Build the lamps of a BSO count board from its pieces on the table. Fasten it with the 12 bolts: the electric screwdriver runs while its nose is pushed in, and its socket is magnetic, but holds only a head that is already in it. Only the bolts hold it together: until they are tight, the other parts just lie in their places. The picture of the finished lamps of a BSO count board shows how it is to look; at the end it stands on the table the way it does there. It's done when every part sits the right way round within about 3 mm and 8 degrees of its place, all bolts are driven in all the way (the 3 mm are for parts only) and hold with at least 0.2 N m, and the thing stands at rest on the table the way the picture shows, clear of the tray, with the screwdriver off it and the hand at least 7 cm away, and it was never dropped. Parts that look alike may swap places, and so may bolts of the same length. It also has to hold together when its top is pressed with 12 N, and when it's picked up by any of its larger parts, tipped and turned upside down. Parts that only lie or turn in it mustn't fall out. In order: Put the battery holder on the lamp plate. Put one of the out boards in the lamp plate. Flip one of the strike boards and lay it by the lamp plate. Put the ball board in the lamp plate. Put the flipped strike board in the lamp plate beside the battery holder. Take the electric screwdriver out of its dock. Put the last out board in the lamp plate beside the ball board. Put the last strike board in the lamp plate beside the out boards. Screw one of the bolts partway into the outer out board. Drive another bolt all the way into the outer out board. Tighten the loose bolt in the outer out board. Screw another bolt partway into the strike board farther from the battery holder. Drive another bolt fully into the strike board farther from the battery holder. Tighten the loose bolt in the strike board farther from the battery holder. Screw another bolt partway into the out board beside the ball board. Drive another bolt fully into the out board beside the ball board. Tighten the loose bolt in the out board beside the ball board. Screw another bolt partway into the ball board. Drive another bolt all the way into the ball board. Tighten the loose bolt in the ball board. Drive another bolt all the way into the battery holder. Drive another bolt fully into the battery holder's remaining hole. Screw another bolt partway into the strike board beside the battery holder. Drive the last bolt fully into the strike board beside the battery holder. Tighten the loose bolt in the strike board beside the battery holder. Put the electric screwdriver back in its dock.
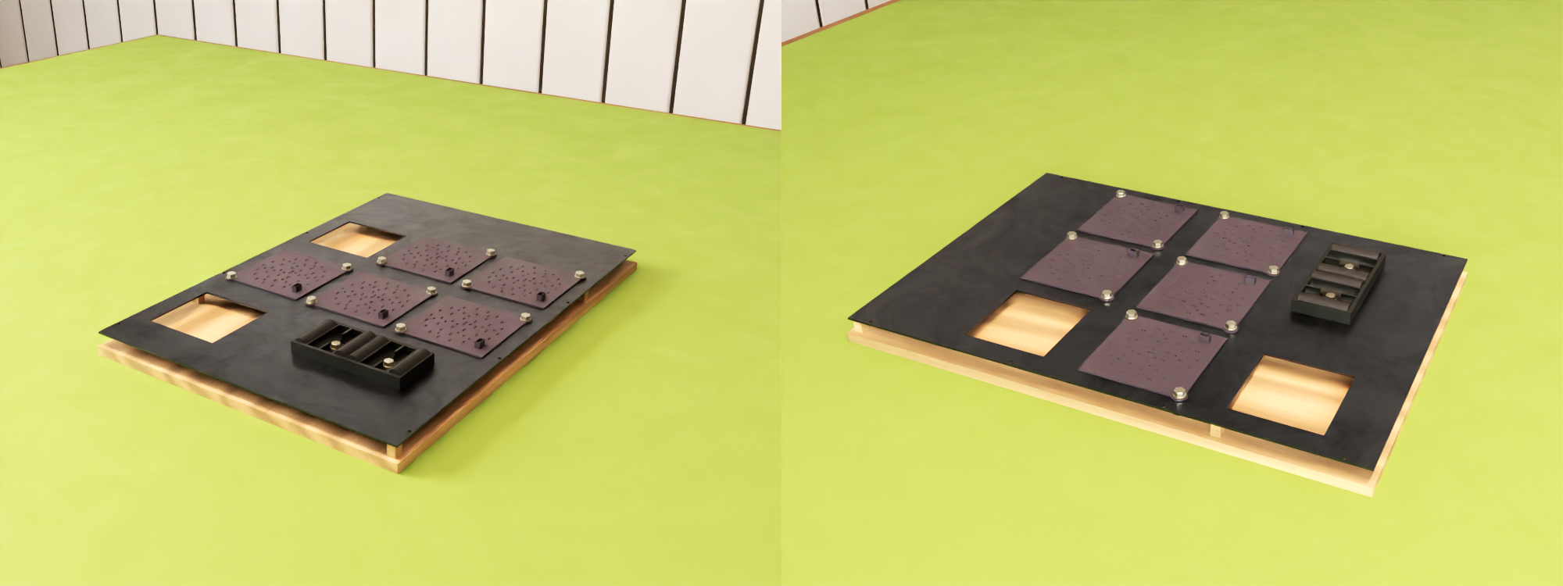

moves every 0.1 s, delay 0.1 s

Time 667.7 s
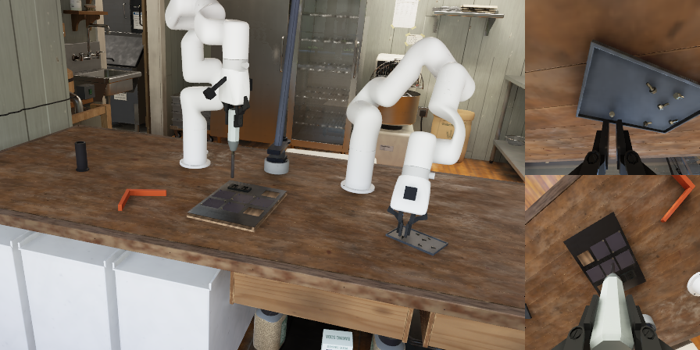C520 R479579581500600500434501575034e435508678 L605643530483591463591500458009e643527625

L500503500
hold
L500502500
L500503499
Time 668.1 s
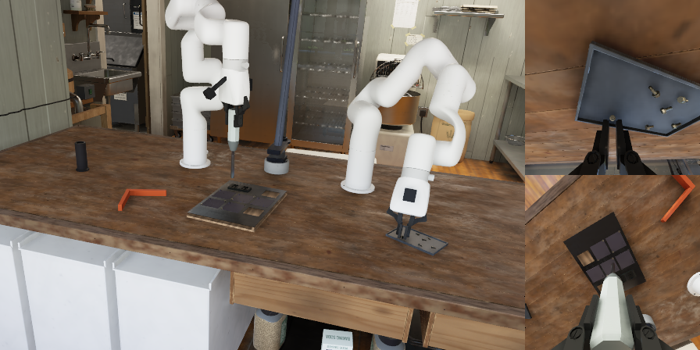C520 R479579581500600500434501575034e435508678 L605644530483591463591500458009e643527624

L500503500
L500500500
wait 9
L500501500
hold
hold
hold
hold
hold
hold
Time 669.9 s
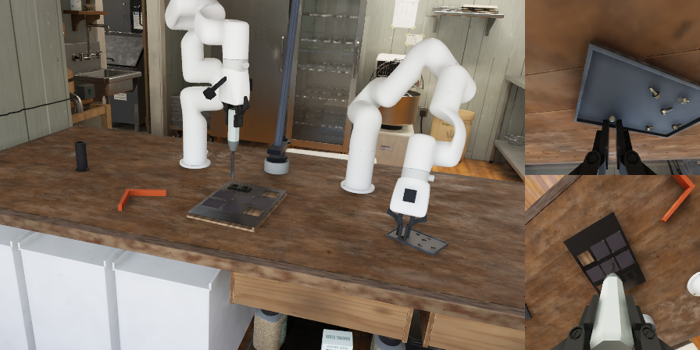C520 R479579581500600500434501575034e435508678 L605644530483591463591500458009e644527624

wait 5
L500502500
L500502500500500501495
hold
hold
hold
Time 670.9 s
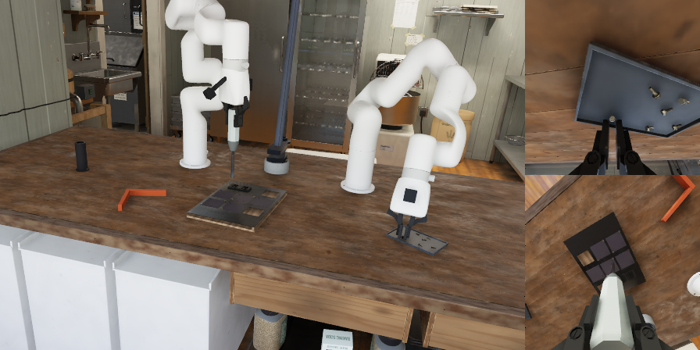C520 R479579581500600500434501575034e435508678 L605644530483591463591500458003e644528624

hold
L499499501
hold
L500502500
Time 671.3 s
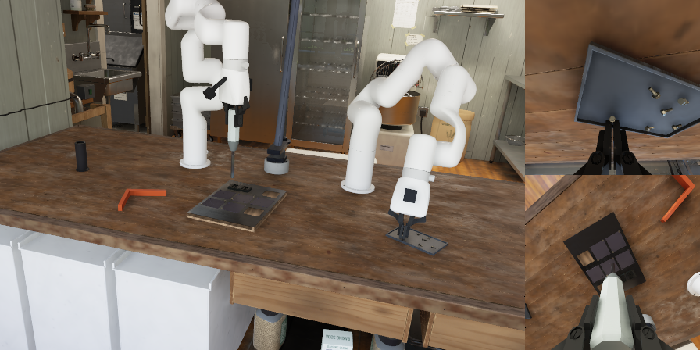C520 R479579581500600500434501575034e435508678 L605644530482591463591501458002e644527624

hold
hold
hold
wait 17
R505499501 L499495500500499500500
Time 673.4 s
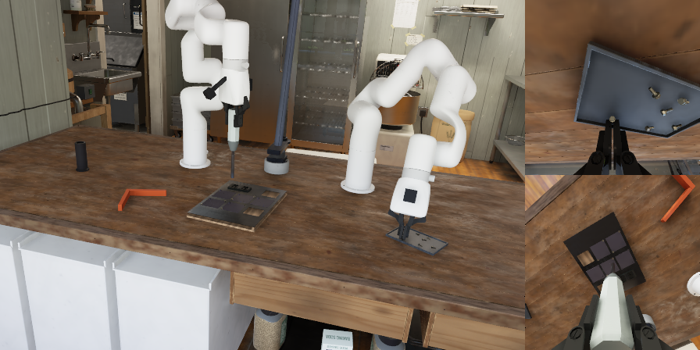C520 R479579581500600500434501575034e435508678 L605644530482591463591500458002e644528624

R512499501 L498485501501499499500
R520499502 L492474503503497499500
R524498503 L486469507505494498500
R523499504 L477467510508490497500
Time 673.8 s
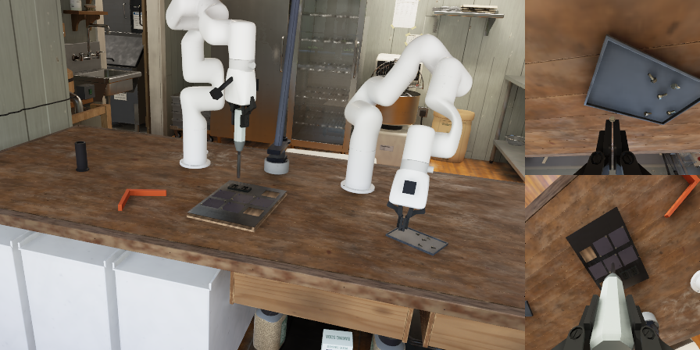C520 R486579582500600500434500575034e437508676 L602634532486593466593501463002e639523631

R519498503499500500500 L470466514512487497500
R513499502 L463467517514485497500
R509498501 L462471518515483497500
R504498500 L459475518516483497500
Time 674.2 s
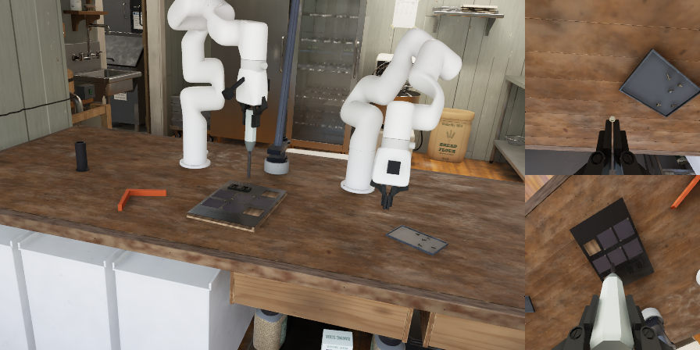C520 R493579583500600499434501575034e438508675 L588621538496598482599501485002e633519636

L459481519517483498500
L457487519517482500500
L457493519517482501500
L456497519517482503500e473491475
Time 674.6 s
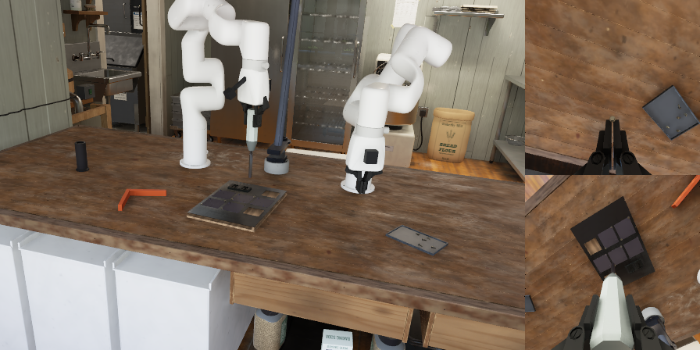C520 R493579583500600499434501575034e438508675 L572615546499600503600501508002e626515630

L457499518517482504500
L457499517516482505500
L456499517515482506500
L458499516515482507500
